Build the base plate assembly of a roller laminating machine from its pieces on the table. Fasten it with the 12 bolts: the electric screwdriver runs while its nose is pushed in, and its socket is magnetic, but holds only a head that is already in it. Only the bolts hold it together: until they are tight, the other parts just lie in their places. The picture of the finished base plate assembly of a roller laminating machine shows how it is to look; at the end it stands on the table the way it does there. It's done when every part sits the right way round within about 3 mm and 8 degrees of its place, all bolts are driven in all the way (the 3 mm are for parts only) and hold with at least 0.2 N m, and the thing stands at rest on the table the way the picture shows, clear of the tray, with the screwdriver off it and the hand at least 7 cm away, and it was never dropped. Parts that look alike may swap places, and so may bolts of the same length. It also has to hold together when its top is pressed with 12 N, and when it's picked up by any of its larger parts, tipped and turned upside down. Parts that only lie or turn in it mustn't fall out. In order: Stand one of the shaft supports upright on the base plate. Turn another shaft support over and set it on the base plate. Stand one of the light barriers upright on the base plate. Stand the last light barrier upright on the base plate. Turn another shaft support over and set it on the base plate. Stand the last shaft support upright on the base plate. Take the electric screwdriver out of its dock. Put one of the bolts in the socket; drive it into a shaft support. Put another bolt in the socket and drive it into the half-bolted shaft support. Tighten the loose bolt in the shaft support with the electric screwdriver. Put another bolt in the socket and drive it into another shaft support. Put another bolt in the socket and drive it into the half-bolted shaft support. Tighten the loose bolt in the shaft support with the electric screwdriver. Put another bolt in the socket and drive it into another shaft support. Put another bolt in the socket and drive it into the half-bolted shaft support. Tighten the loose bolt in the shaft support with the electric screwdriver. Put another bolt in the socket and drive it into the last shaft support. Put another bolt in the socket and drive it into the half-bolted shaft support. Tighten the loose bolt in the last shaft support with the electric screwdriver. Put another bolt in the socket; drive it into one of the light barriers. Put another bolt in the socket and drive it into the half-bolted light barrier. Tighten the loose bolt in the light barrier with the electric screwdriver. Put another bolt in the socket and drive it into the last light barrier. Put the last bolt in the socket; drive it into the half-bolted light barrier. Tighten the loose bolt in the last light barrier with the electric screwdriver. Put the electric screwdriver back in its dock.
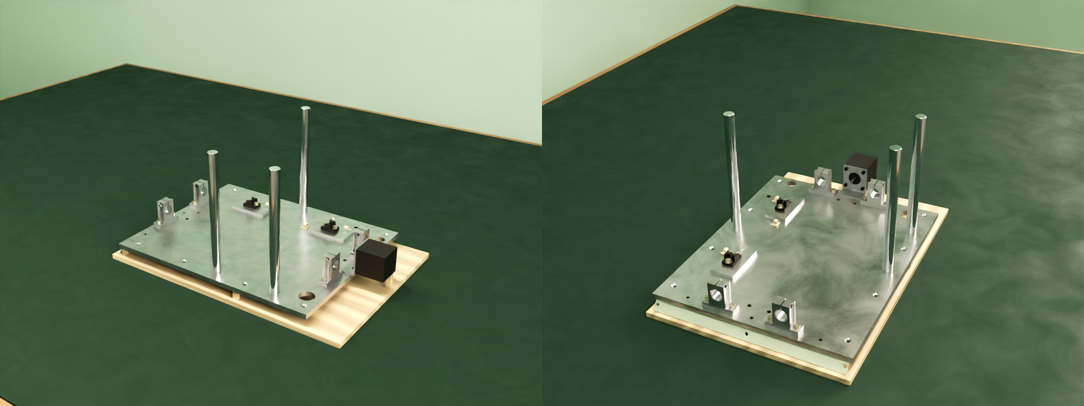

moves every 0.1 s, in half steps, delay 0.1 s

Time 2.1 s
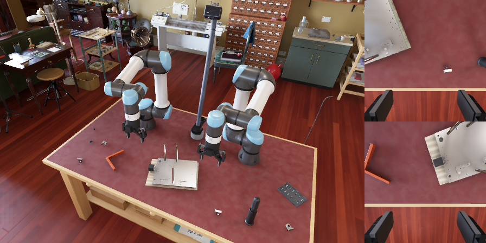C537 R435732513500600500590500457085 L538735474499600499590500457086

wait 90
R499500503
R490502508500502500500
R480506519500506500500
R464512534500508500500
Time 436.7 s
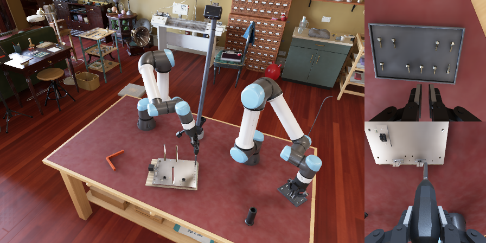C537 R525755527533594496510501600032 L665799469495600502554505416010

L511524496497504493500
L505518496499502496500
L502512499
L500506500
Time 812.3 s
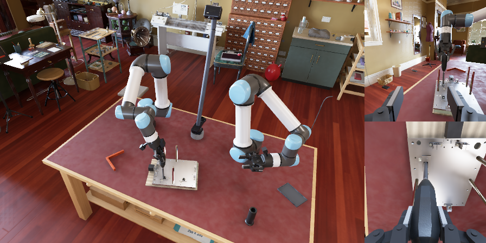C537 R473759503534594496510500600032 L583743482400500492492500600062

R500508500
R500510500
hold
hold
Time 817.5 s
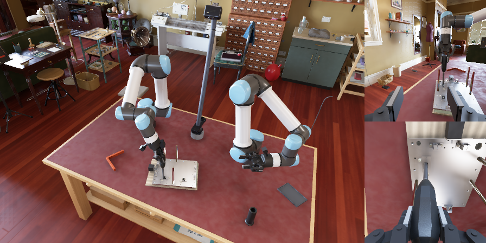C537 R473760503534594497510500600032 L583743482400500492492500600062

R503486501
R505480502
R509476505
R509482507
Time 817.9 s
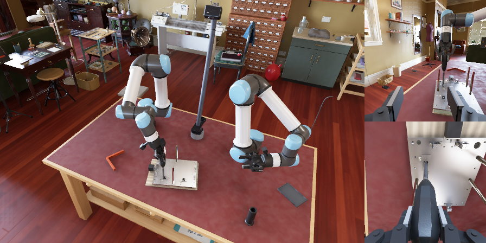C537 R474758503534594496510500600032 L583743482400500492492500600062

R512490508
R514496507
R511502506
R506504504
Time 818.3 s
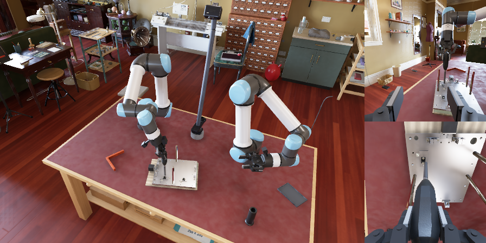C537 R477756505534594496510500600032 L583743482400500492492500600062

hold
hold
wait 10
R499500496
R498500490
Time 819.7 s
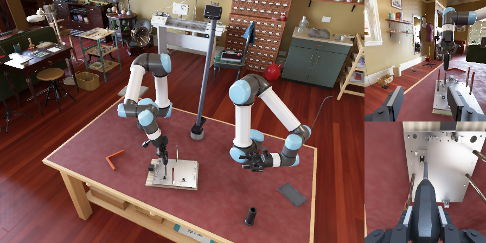C537 R477756506534594496510500600032 L583743482400500492492500600062

R497500486
R497498488
R500502494
R501506497
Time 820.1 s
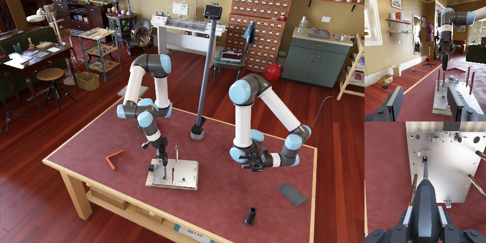C537 R477757503534594497510500600032 L583743482400500492492500600062

R500508500
R500506500
R500506500
R500506500
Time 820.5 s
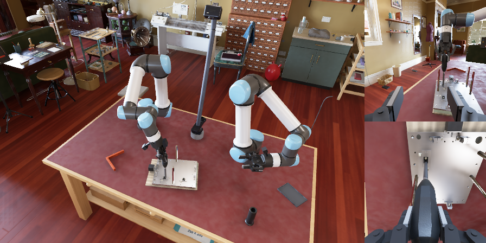C537 R477758503534594496510500600032 L583743482400500492492500600062

R500508500
R500510500
hold
hold
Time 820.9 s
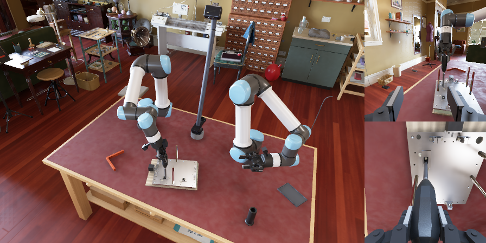C537 R477759503534594496510500600032 L583743482400500492492500600062

hold
hold
hold
R500508500
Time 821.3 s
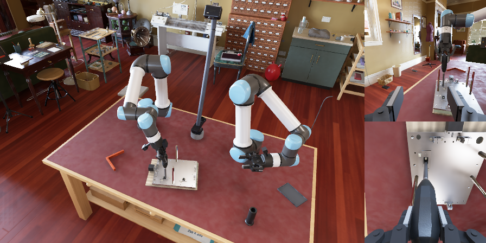C537 R477759503534594496510500600032 L583743482400500492492500600062

R500510500
hold
hold
hold
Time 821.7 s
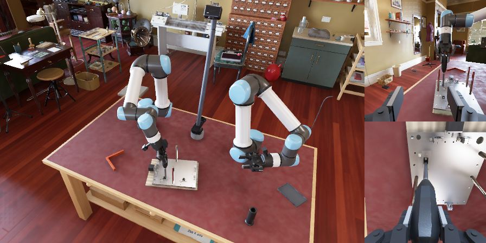C537 R477760503534594497510500600032 L583743482400500492492500600062

hold
hold
R501508502
R501510502
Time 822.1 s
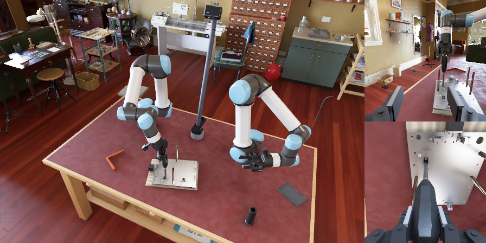C537 R477760503534594497510500600032 L583743482400500492492500600062

R500510500
R500510500
hold
R500510500
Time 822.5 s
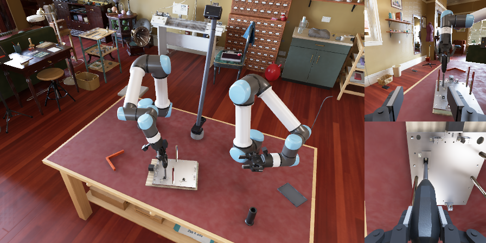C537 R477760503534594497510500600032 L583743482400500492492500600062

hold
R501510502
hold
hold
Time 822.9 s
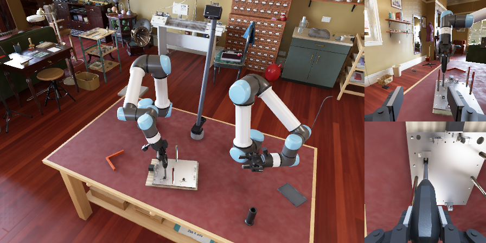C537 R477760503534594497510500600032 L583743482400500492492500600062

R500510500
R500512500
hold
hold
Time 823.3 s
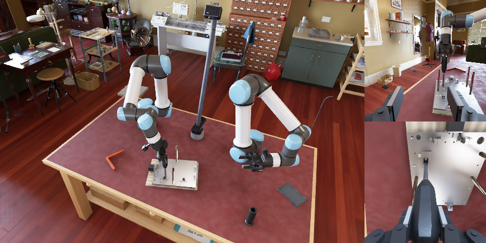C537 R477760503534594497510500600032 L583743482400500492492500600062

hold
hold
hold
hold
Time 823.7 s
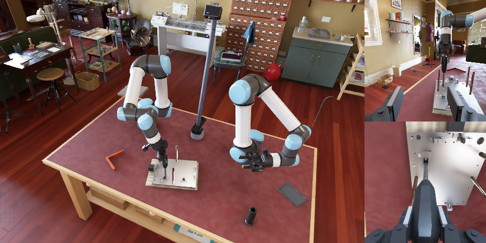C537 R477760503534594497509500600032 L583743482400500492492500600062

hold
hold
hold
hold
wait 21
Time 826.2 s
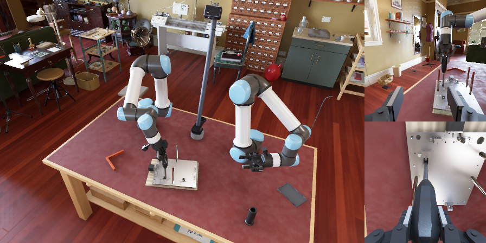C537 R477760503534594497510500600032 L583743482400500492492500600062

hold
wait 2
R501508502
R501504502
R500496500
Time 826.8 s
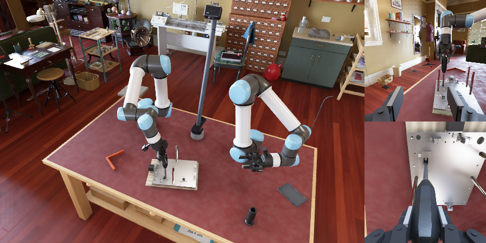C537 R477760503534594497510500600032 L583743482400500492492500600062

R500488500
R509478505501502502500
R522464511501504502500
R540462514501508502500
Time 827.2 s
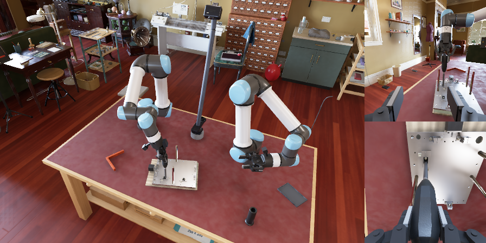C537 R478758503533594496510500599032 L583743482400500492492500600062

R559462519501512504500
R576464523501514504500
R589466522501516504500
R593470516500516504500
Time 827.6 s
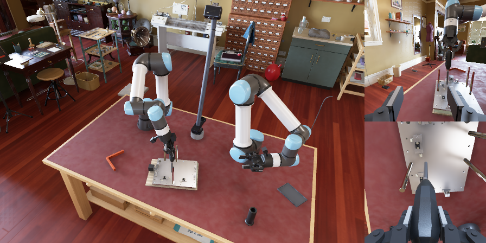C537 R490750507531595495519500598032 L583743482400500492492500600062

R597470510500518504500
R598470503501518502500
R599472494500518500500
R597474484497518499500
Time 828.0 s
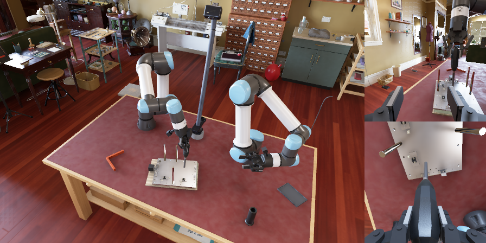C537 R511744510526596491532500595032 L582743482400500492492500600062

R596478476497518499500
R597478467499518498500
R592480461497518499500
R588482451497518497500
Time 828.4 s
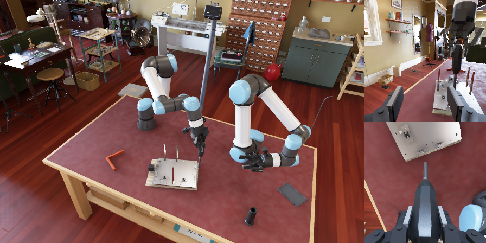C537 R533739505525596487545501589032 L583743482400500492492500600062

R584484442496518495500
R578488436496516495500
R573488434496516495500
R567490436498516494500
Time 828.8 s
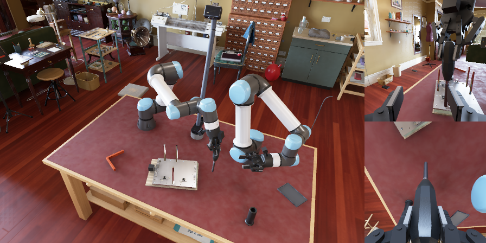C537 R552735493524595482556501583032 L583743482400500492492500600062

R560492450498512494500
R550496465497508497500
R541498479
R527498491499502498500
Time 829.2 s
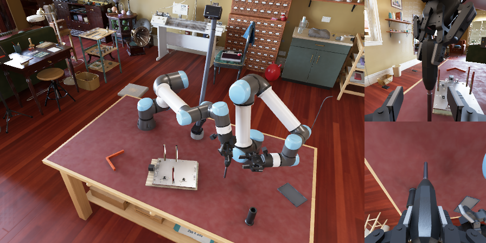C537 R565734482524595479564501577032 L583743482400500492492500600062

R516496498
R506498500499500498500
hold
R500498500
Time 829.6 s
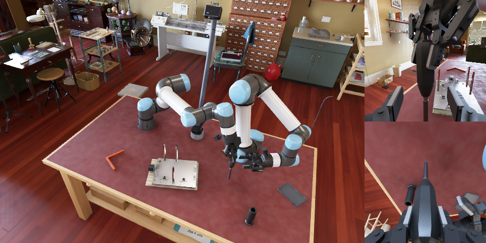C537 R570734481525594478565501576032 L583743482400500492492500600062

hold
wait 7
L498500501
L494500500
L484500498
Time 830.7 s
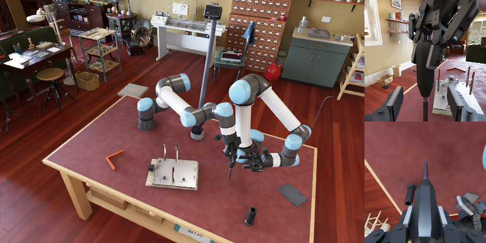C537 R570734481525594478565501576032 L582743482400500492492500600062

L475502497
L467502498
L462500498
L462500498
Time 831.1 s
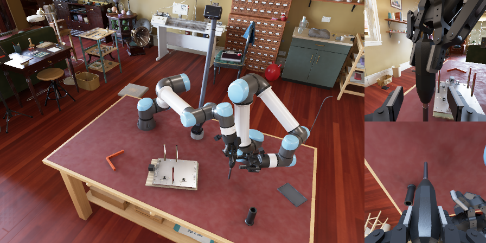C537 R570734481525594478565501576032 L577743482400500492492500600062

L464500497
L471500497
L480500499
L489502500499498498469
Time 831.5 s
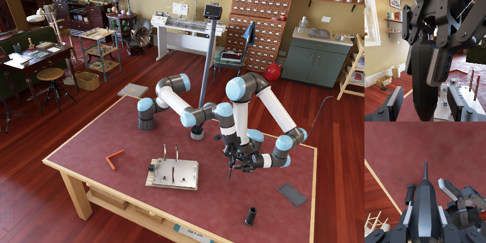C537 R570734481525594478565501576032 L569743481400500492492500600062

hold
L498500501500500500500
hold
L500500500500500500490
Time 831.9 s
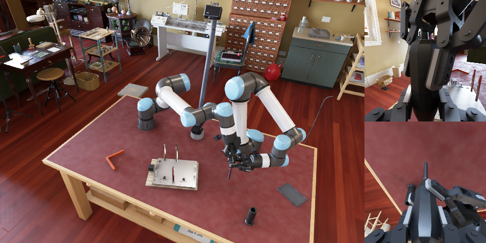C537 R569734481525594478565501576032 L568743481400500491491500600032

L500500500500500500490
L500500500500500500490
hold
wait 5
R500500500500500500528
